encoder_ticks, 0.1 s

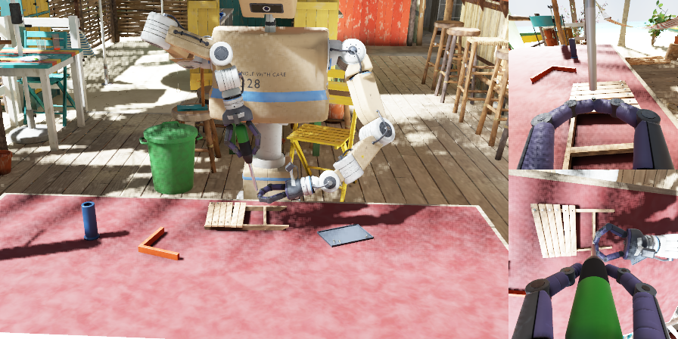R joints 115 14 -111 111 -54 14 101, 346 -60 247, 3 24 -97, 0 97 24, 28, tips 0 -22 145, 0 23 146. L joints 31 22 -56 73 -45 22 106, 348 -25 97, 1 -97 -25, -100 -1 0, 0, tips 0 8 130, 0 -6 130. Torso joints 540. Base. Camera 1936 49 828, -93 -5 -37, -5 100 0
3362,2204,788,3316,1437,2203,3193,28,0,-22,145,0,23,146,2405,2296,1416,2874,1538,2298,3258,0,0,8,130,0,-6,130,540,0,0,2048

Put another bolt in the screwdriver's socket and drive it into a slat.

3354,2201,785,3314,1439,2195,3192,13,0,5,132,0,-16,126,2405,2296,1416,2875,1538,2298,3257,0,0,4,128,0,3,124,540,0,0,2048
